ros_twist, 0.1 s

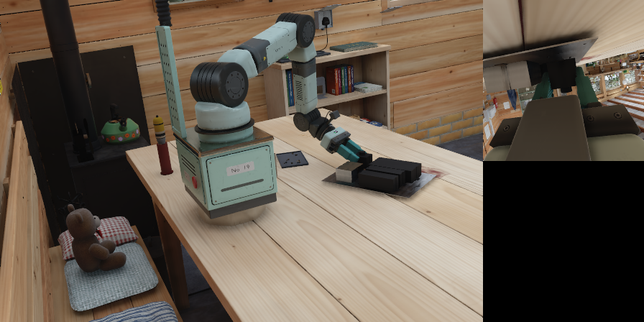R 466 44 48, 38 -78 -50, 90 44 0, 38. Camera -417 -1296 622, 32 89 -33, 92 -37 -11

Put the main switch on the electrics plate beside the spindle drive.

twist: {linear: {x: 0.003, y: -0.004, z: -0.019}, angular: {x: 0.00, y: 0.00, z: 0.00}}
gripper: {position: 0.000}
